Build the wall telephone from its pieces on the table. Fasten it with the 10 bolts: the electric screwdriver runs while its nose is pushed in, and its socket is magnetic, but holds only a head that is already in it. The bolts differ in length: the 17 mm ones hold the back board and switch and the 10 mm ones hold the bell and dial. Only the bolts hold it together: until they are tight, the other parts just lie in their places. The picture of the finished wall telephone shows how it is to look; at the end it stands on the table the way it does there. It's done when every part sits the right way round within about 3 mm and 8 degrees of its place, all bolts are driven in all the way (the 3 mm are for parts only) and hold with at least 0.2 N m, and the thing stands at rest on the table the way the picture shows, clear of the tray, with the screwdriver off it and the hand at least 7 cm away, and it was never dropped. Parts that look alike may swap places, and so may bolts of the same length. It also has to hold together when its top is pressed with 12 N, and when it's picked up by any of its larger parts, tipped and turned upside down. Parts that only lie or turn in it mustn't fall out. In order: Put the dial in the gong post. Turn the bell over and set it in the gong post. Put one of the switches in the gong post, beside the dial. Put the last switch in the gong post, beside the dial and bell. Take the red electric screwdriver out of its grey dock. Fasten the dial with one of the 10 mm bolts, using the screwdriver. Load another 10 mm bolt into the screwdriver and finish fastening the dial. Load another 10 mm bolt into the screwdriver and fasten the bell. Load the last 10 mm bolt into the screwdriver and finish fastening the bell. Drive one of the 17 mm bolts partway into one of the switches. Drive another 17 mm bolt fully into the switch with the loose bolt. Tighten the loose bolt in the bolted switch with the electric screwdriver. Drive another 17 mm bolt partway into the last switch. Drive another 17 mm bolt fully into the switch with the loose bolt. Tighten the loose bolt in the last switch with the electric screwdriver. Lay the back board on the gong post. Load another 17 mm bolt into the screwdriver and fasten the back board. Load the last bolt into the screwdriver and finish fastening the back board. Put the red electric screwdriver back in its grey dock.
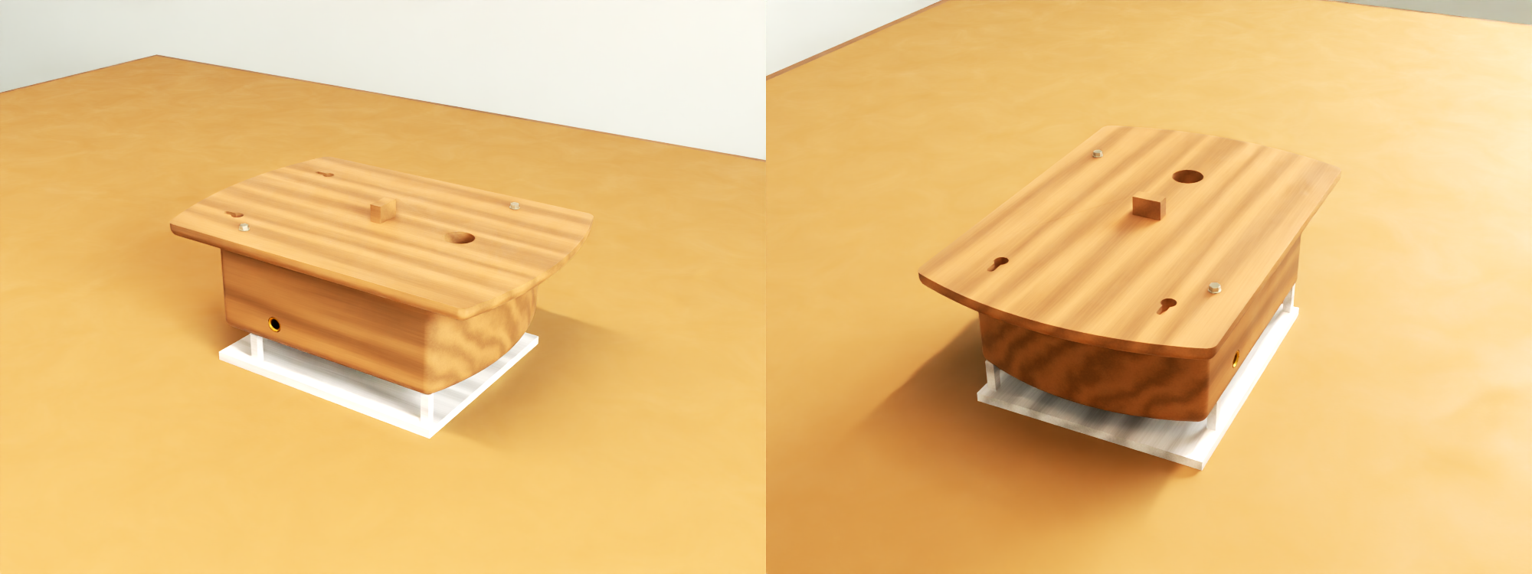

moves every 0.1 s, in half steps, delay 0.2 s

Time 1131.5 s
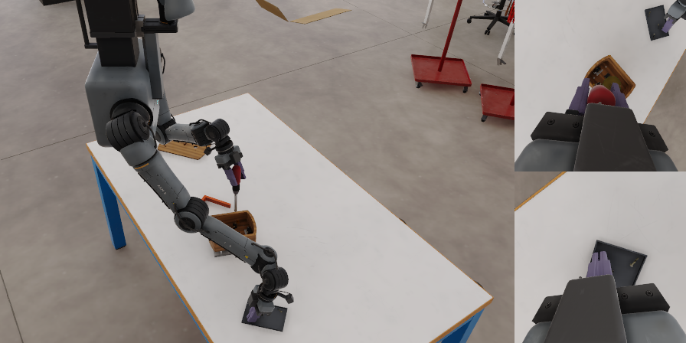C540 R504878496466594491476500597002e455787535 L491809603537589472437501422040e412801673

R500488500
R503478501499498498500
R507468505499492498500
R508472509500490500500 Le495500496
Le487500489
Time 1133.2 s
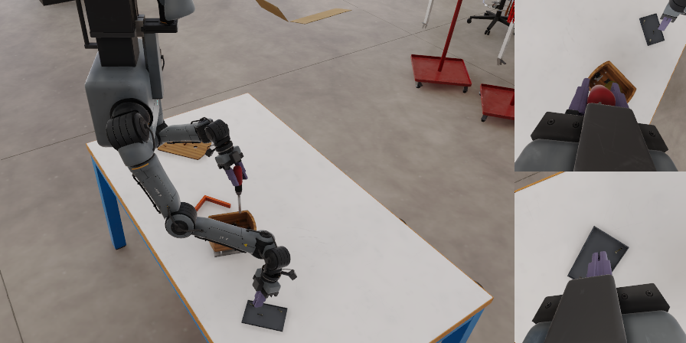C540 R512863506476595481445503584002e444792533 L495810602545581462432503426040e400802668

R545462562502448492500 L532504500473524458500
R543460558502448492500 L529504497473524458500
R541460555501446490500 L529502497474524459500
R541462555501446490500 L528502500474524459500
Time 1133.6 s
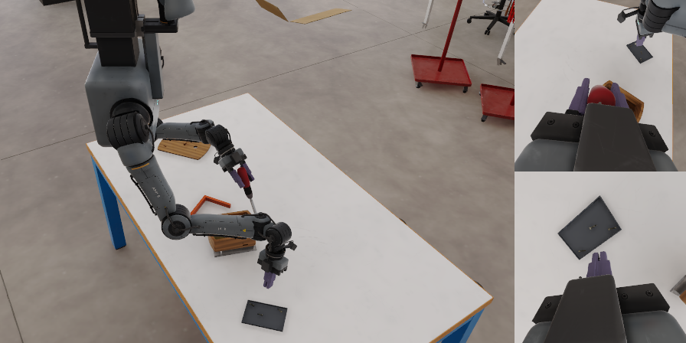C540 R521854520491597476416506555002e441793533 L501811602558556440423512437040e395801679

R543462558502448492500 L527500503473524458500
R544460560502448492500 L527500503473524458500
R544460560501448490500 L528500500473524458500
R544462560501448490500 L527502498474522459500
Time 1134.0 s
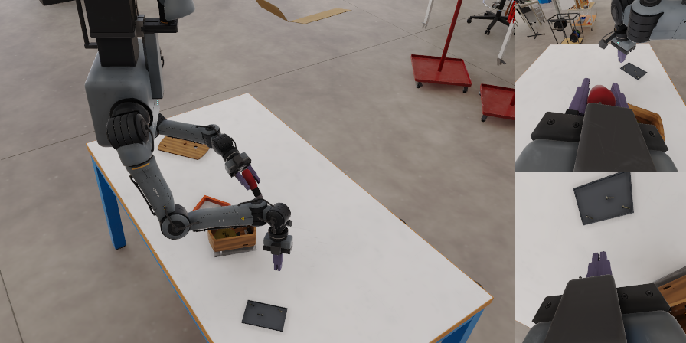C540 R531846532508597476402512516002e440794535 L507812601557523421418526448040e400801686

R543462558502448492500 L524504498476520463500
R540464558502448492500 L524504493479516468500
R536466555502452492500 L524504486484512477500
R531468549502458492500 L521504481491508484500
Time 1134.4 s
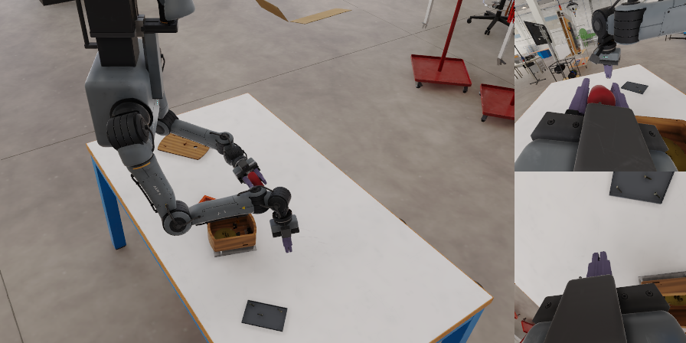C540 R540837546523596484405519477002e441795542 L512813601545491411421541455040e414800688

R524476537501468495500 L515504482496504493500
R515484526501480497500 L511504487499502498500
R507492512501490497500
R505496504 L502498496499500498500
